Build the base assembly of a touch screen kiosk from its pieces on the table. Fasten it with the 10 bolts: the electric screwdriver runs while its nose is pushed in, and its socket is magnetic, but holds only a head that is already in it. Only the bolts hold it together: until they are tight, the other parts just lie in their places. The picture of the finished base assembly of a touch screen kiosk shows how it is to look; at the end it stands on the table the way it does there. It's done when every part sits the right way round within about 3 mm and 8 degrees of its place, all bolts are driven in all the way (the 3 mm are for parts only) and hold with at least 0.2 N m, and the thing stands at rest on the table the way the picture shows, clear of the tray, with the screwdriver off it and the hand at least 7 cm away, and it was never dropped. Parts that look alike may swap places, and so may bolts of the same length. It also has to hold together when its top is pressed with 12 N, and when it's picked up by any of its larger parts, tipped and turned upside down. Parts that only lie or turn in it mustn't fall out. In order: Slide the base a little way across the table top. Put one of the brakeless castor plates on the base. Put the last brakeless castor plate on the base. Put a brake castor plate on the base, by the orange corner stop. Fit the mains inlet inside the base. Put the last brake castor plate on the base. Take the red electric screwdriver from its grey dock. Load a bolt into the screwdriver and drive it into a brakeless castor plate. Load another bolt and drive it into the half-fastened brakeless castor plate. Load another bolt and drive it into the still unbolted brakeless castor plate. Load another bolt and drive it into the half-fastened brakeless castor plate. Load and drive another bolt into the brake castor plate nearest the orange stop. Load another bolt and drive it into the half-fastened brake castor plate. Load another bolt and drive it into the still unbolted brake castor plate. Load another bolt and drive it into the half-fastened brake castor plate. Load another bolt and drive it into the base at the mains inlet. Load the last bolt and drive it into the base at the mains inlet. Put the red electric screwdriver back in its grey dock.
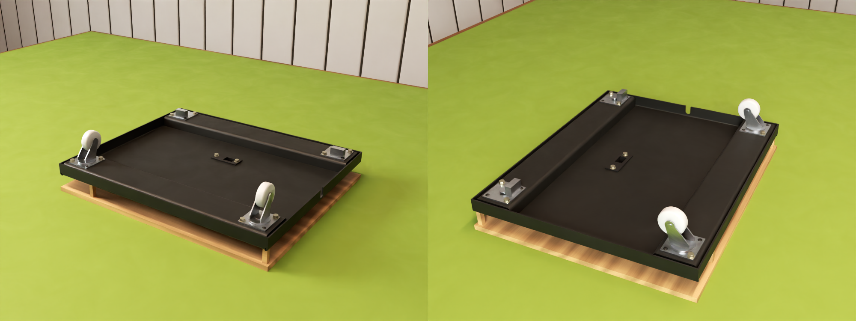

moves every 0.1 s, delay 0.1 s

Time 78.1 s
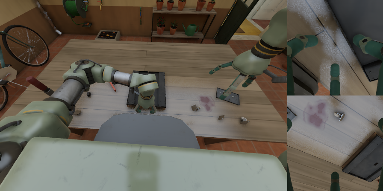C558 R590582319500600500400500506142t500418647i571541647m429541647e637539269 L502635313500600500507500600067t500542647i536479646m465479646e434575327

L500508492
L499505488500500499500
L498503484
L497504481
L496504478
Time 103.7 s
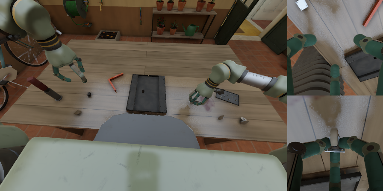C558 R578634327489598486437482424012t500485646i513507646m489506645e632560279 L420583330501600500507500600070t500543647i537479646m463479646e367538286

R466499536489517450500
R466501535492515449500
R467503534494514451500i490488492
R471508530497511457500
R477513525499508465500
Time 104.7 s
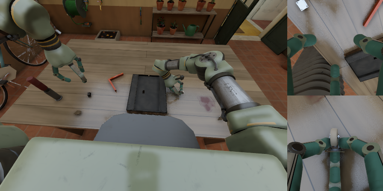C558 R562641347566566464428542445012t500485645i513507645m489506645e563563323 L421583329501600500507500600070t500543647i537479646m463479646e368537286

Rt500509496i492492495m503498499
R500500499t500503498i497496498m501499499
R499498499t500499500i501500500m499500500
R498497500t500498500i502501500m498501500
R497495501t500498500i502501500
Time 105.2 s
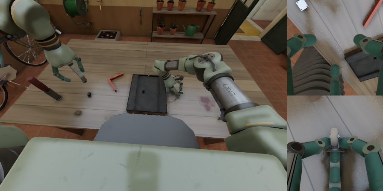C558 R561641347566566465428542445015t500483646i514508646m488506645e562563323 L421583329501600500507500600070t500543647i537479646m463479646e367537286

R494495502
R492496503m499501500
R491498504i501500500m497502500
R491499505i501501500
R489498506t500499501i502501501m497502501
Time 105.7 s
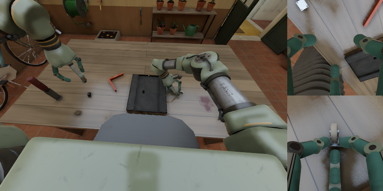C558 R558641349566566465428542445019t500482646i516509646m486508645e558564324 L421583329501600500507500600070t500543647i537479646m463479646e368537286

R487496507m497502501
R484491507
R482485506m496503501
R483482504m495505502
R486483501m495507502
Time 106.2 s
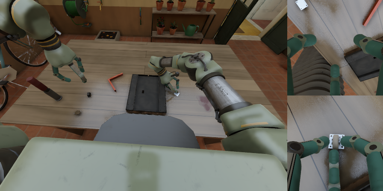C558 R553637352565567464427542446020t500481647i517510647m486505645e552562324 L420582330501600500507500600070t500543647i537479646m463479646e367537286

R490488499m494508502
Rm494509502
Rm494510502
R499499497m494509502
Rm495507501
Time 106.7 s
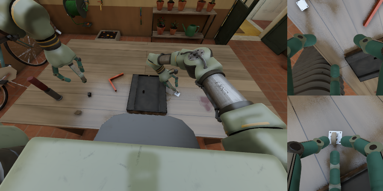C558 R552634353566567465428543446022t500481647i517510647m484509646e552560324 L421583330501600500507500600070t500543647i537479646m463479646e368538286

Rm495507501
hold
Rm495506501
hold
R501502497
R503503496m496505501
R506505495
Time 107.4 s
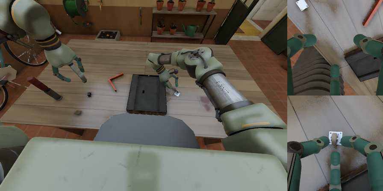C558 R552634353565567465427543446023t500481647i517510647m483511646e552559324 L421583330501600500507500600070t500543647i537479646m463479646e367537286

R510507493
R513510491m496504501
R515512489
R518515488m498502501
R518517487
